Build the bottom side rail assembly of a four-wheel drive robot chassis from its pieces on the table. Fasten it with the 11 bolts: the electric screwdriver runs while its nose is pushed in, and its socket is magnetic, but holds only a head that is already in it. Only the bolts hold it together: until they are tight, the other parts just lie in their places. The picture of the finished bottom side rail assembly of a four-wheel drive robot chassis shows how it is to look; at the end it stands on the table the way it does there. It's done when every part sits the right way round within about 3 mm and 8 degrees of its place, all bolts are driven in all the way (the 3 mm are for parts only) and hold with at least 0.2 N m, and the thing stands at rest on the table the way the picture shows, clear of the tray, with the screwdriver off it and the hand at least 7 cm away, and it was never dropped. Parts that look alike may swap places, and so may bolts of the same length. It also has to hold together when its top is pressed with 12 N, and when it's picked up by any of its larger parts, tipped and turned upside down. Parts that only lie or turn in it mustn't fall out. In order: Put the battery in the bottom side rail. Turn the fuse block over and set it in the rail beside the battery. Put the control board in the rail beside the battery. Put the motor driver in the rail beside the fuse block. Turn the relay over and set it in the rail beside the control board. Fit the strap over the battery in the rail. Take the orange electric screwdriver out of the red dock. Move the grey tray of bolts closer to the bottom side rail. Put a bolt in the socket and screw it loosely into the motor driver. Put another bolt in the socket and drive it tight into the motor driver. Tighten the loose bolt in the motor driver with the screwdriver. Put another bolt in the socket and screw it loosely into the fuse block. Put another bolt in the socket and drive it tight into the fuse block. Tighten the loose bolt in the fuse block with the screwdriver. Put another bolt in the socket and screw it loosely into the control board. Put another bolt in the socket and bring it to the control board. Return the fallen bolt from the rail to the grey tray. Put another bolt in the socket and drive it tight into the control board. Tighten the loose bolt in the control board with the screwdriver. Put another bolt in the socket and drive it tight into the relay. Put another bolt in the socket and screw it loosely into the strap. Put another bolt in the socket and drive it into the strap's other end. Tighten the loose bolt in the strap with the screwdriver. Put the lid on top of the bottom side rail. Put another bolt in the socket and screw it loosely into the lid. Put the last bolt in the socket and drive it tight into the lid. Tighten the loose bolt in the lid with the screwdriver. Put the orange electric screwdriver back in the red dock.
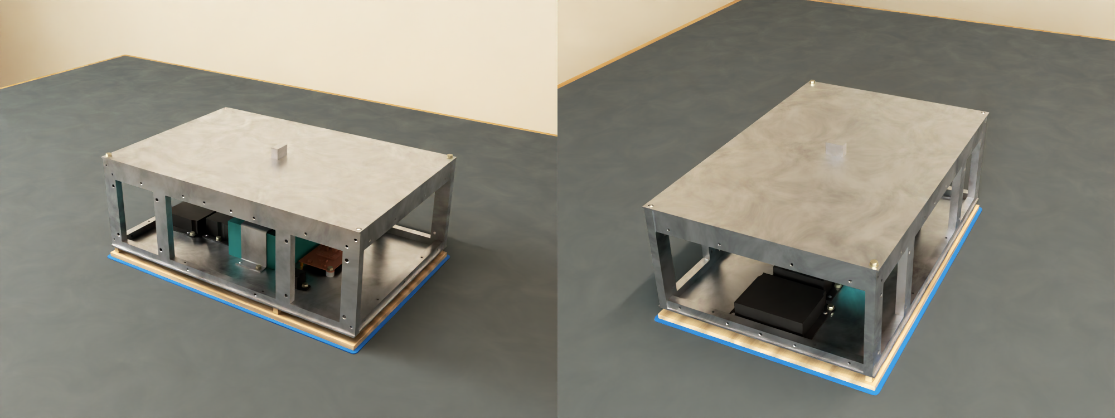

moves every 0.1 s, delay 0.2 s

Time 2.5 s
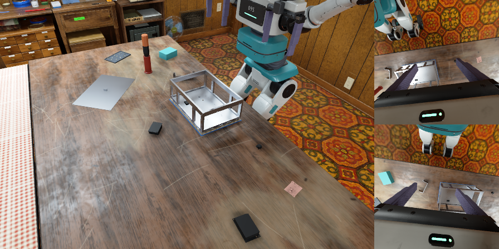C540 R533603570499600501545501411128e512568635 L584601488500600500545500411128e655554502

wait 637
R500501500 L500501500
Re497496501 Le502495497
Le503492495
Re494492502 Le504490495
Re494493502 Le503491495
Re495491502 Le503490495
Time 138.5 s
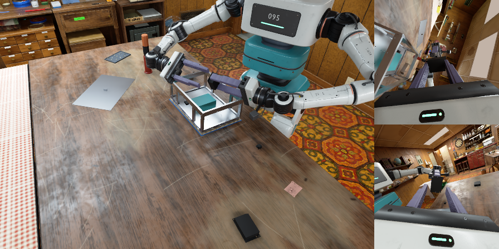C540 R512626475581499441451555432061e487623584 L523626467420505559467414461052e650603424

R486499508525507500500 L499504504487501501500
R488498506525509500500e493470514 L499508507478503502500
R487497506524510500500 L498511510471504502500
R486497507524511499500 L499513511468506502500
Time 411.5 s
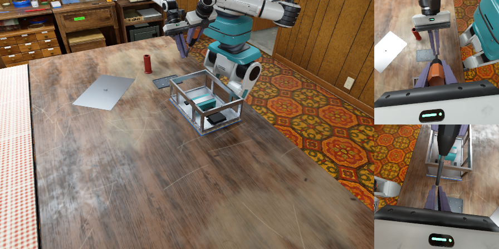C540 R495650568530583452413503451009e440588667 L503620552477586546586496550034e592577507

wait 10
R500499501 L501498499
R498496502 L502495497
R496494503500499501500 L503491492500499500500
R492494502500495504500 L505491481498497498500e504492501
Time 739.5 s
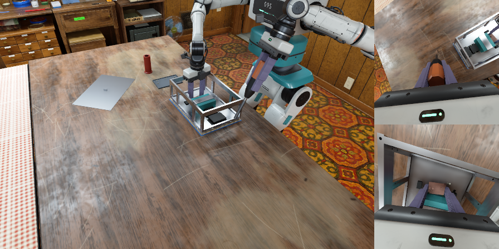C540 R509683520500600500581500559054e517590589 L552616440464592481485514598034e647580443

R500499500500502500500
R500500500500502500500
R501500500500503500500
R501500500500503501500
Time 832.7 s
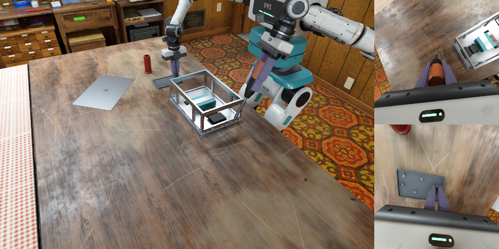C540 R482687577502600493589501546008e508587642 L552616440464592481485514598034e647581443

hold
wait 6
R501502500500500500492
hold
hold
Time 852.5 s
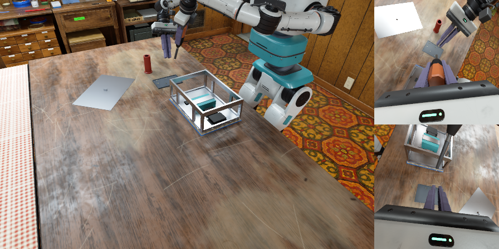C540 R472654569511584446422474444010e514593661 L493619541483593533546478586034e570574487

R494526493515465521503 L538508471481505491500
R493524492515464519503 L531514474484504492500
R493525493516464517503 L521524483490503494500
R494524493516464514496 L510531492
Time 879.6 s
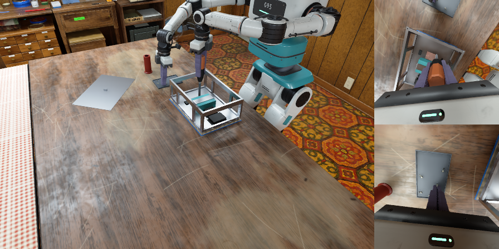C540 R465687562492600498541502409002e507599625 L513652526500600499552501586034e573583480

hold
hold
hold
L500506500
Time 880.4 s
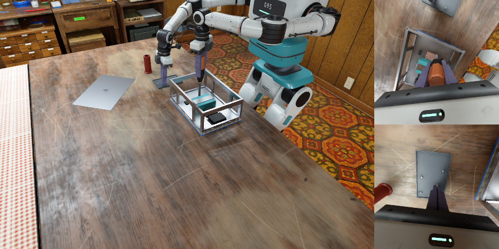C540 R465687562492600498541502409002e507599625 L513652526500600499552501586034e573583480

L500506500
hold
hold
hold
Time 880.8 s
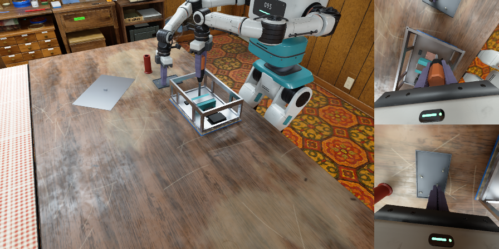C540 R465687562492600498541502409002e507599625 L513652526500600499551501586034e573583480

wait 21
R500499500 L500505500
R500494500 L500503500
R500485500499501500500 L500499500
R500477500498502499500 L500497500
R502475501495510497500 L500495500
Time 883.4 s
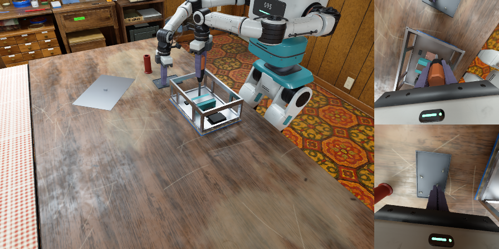C540 R465686562492600498541502409002e507599626 L513652526500600499552501586034e573583480

R503477502491520495500 L500493500
R505480503488527494500 L500488500
R506482503486529492500 L500484500
R506483503486529490500 L497487494
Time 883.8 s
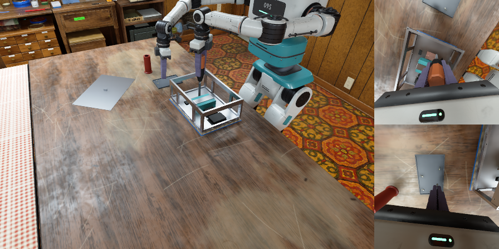C540 R466675562495599490521491403002e507594635 L513650526500600499552501586034e573581480

R506483504487528488500 L492491485
R506483504488528487500 L488495478
R506483504488528486500 L486497475501500500500
R506483504488527485500e508498525 L488501477
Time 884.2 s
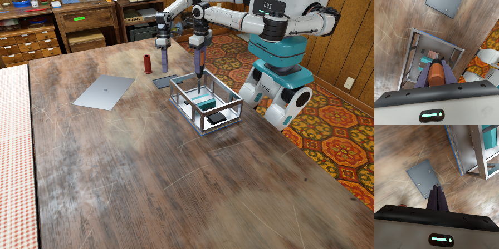C540 R469667564501596470475472407002e509595648 L511645522500600499552501586034e573580479

R506483504489526483500 L492505483
R506483504489525482500 L496506490
R506483505490524481500 L499506496
R505482505490523480500
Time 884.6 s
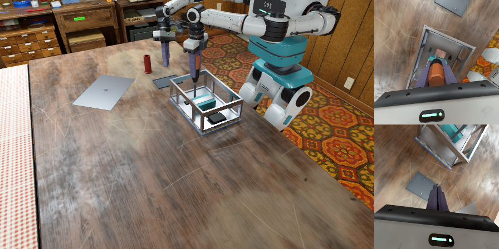C540 R471660565506589455439468428002e512594656 L506646514500600500552500586034e574580479

R506483504491521480500 L501500501
R505486503493517484500
R503491502496511489500
R502495501498506494500
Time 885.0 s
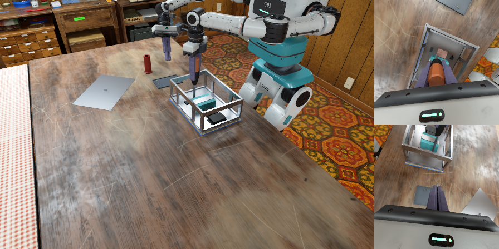C540 R473653567512578439411482459002e516595664 L506648513500600500552500586034e574581478

R500498501499502498500
hold
hold
hold
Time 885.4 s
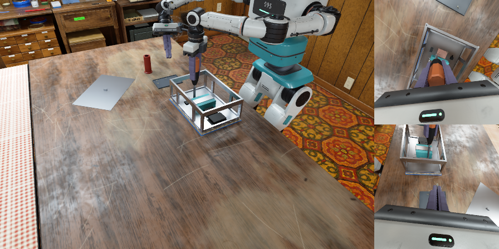C540 R474650568513574434405490470002e517595667 L506648513500600500552500586034e574581478

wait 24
L500499500
L500501500
L501502499
L501503499
L501502499
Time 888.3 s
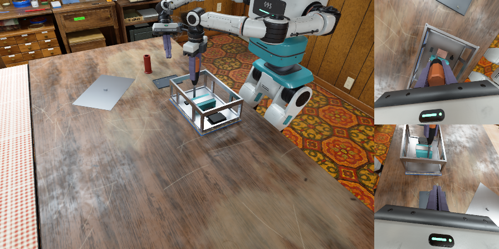C540 R474650568513574434405490470002e517595667 L506649513500600500552500586034e574582478

hold
hold
hold
hold
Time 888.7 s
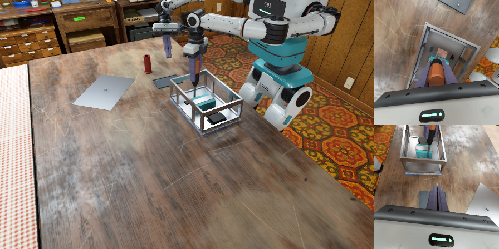C540 R474650568513574434405490470002e517595667 L507650512500600500552500586034e574582478

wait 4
L500499500
L500501500
L500504500
L500506500
L500507500
L500507500
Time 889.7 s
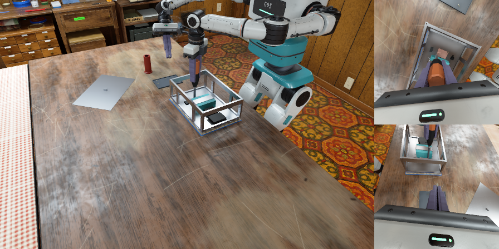C540 R474650568513574434405490470002e517595667 L507650512500600500552500586034e574583478

hold
hold
L500505500
hold
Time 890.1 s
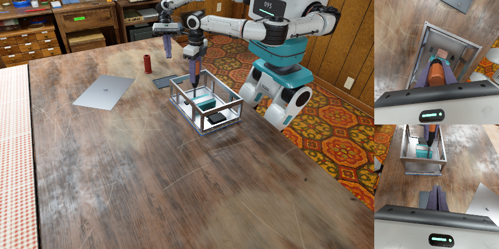C540 R474650568513574434405490470002e517595667 L507651512500600500552500586034e574583478

L500505500
L500505500
hold
L500506500
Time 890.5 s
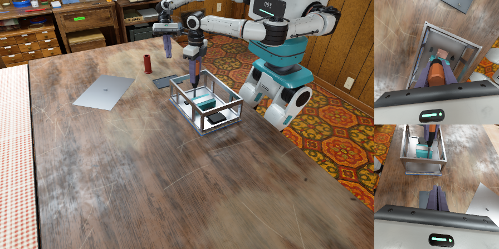C540 R474650568513574434405490470002e517595667 L506652512500600500552500586034e574583478

hold
hold
hold
hold
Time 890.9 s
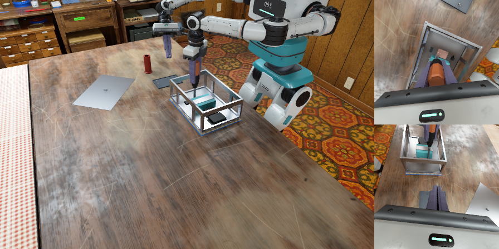C540 R474650568513574434405490470002e517595667 L506652512500600500552500586034e574583478

hold
L500505500
hold
hold
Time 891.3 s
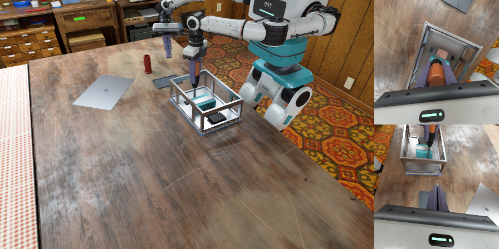C540 R474650568513574434405490470002e517595667 L506652512500600500552500586034e574583478

hold
Le500510499
L500505500
hold
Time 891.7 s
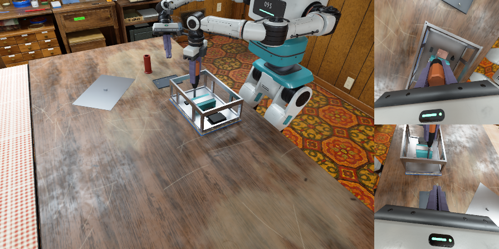C540 R474650568513574434405490470002e517595667 L506652512500600500552500586034e574585478

R500500500
hold
L500506500
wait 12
L500504500
L500502500
L500500500
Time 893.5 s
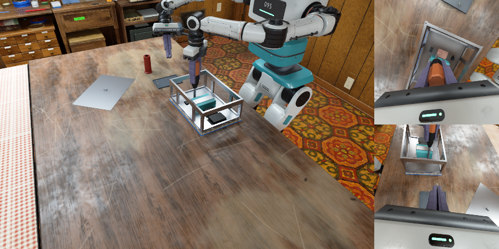C540 R474650568513574434405490470002e517595667 L506652512500600500552500586034e574585478

L500500500
L501500500
hold
L500503500
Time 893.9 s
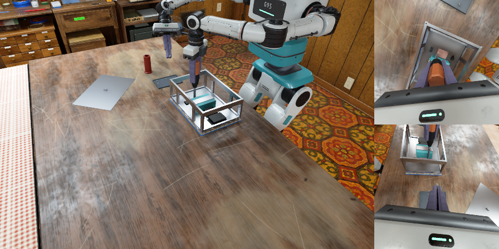C540 R474650568513574434405490470002e517595667 L506651512500600500552500586034e574585478

L500506500
L500507500
L500507500
hold
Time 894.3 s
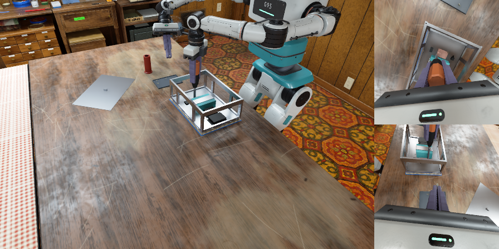C540 R474650568513574434405490470002e517595667 L507652512500600500552500586034e574585478

hold
hold
hold
hold
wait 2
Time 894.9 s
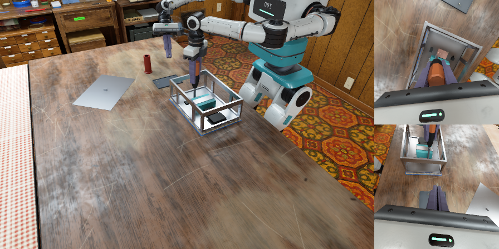C540 R474650568513574434405490470002e517595667 L507652512500600500552500586034e574585478

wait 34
L501501500
L501496500
L501492500
L501487500
L500479500
L499477501
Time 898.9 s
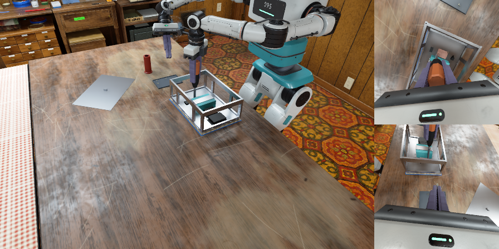C540 R474650568513574435405490470002e517595667 L507651512500600500552500586034e574585477

L499480500
L500485500
L500491500
hold
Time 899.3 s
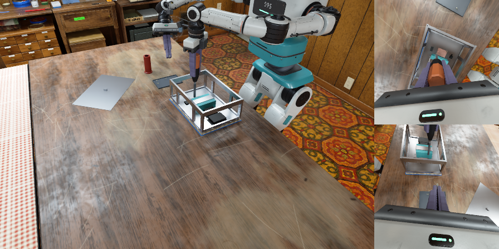C540 R474650568513574434405490470002e517595667 L507642512500600500552500586034e574580478

hold
hold
hold
hold
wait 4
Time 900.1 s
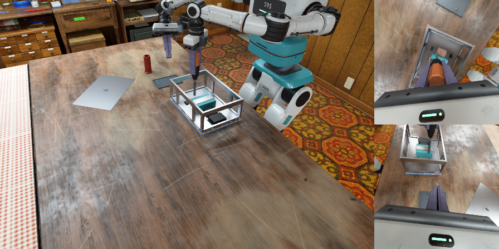C540 R474650568513574434405490470002e517595667 L506641512500600500552500586034e574580478

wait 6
L500497500
L500491500
L500483500
L500471501
L498462505501500501500
L493458513505500502500
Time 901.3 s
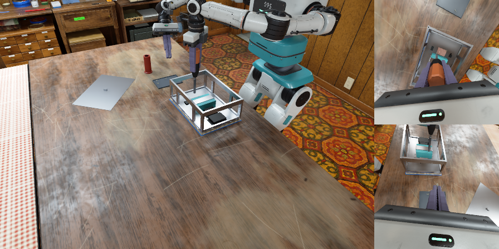C540 R474650568513574435405490470002e517595667 L506634512500600500552500586034e574576479

L486462522509500504500
L479474534514500507500
L473484542518500510500
L470489545519500510500
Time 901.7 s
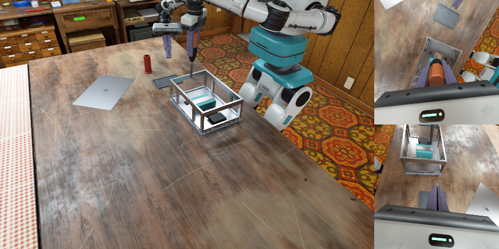C540 R474650568513574435405490470002e517595667 L501619522494599513552492585034e572571484

L472489544519500510500
L475490540516500509500
L481491531513499507500
L487494520509499505500
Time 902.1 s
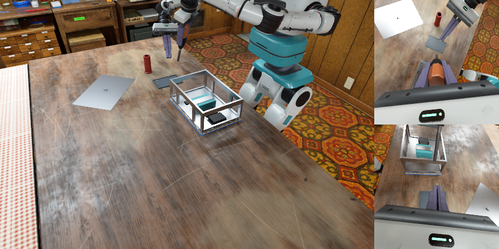C540 R474650568513574435405490470002e517595667 L490615538482591537554478581034e570575487

L493496510505500503500
L497497504
hold
hold
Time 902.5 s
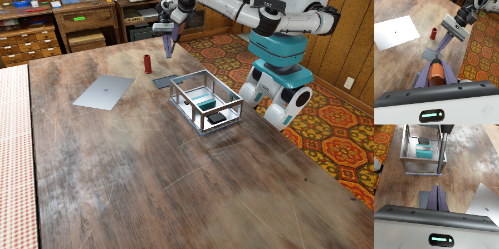C540 R474650568513574434405490470002e517595667 L485613546477585547555472579034e568577489

L501499500
hold
hold
L500499500501500500500
hold
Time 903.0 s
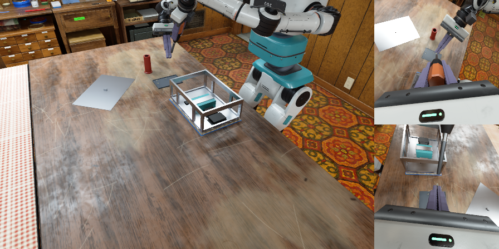C540 R474650568513574434405490470002e517595667 L485613546477585546555472579034e568577489

hold
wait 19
L500501501
L499503503500499500500
L497507505501499500500
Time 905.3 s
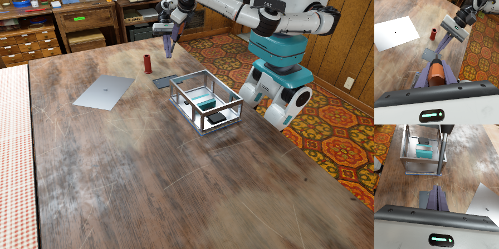C540 R474650568513574434405490470002e517595667 L485613546477585547555472578034e568578489

L495511507501499500500
L495512507501498500500
L496508505
R500499500 L499503502
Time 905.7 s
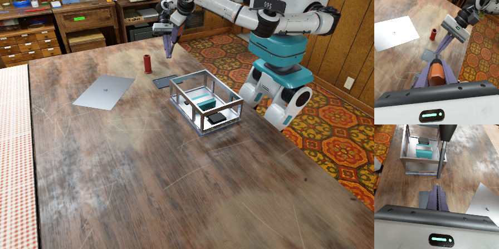C540 R474650568513574435405490470002e517595667 L484616548477585548554471579034e568580490

hold
hold
hold
hold
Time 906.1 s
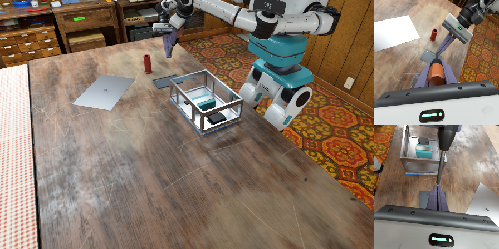C540 R474650568513574434405490470002e517595667 L483619550476585548553471579034e567581491

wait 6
L500499500
L500500501
L500502502
L500503501499506503500
L500502500497512506500
L501500500500499499500
L502500501505481489500
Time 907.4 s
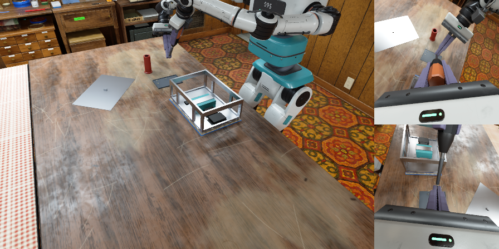C540 R474650568513574435405490470002e517595667 L482620550476584548556472578034e567582491

L502499501502491495500
L501499501496515508500
L501498501498508504500
L500498501505486491500
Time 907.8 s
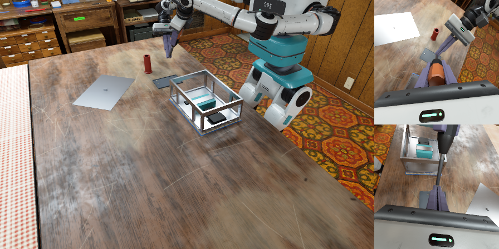C540 R474650568514574435405490469002e517595667 L483620550475585547552470580034e567582491

L499498500503493495500
L499499500496515508500
L500499501498508504500
L501499500505485492500
